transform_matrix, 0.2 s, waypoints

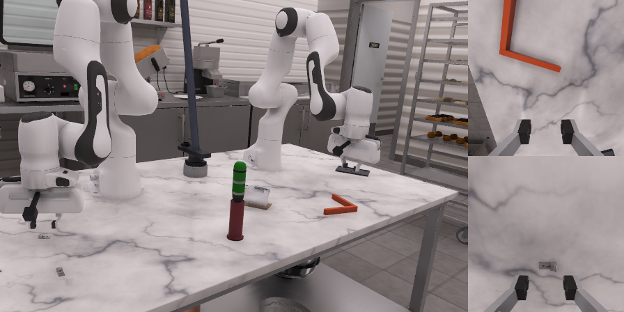R 294 -666 803, 0 0 -100, -50 -87 0, 42. L 521 328 890, 0 -1 -100, -100 -1 0, 36. Camera 1328 -910 1257, -74 62 -25, 63 77 6
right matrix: 0.867 -0.498 0.000 0.294 -0.498 -0.867 0.003 -0.666 -0.001 -0.003 -1.000 0.803; gripper: 0.042
left matrix: 0.012 -1.000 0.000 0.521 -1.000 -0.012 -0.005 0.328 0.005 0.000 -1.000 0.890; gripper: 0.036

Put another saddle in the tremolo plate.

right matrix: 0.867 -0.498 0.000 0.293 -0.498 -0.867 0.003 -0.667 -0.001 -0.003 -1.000 0.798
left matrix: -0.001 -1.000 0.002 0.520 -1.000 0.001 -0.001 0.328 0.001 -0.002 -1.000 0.890
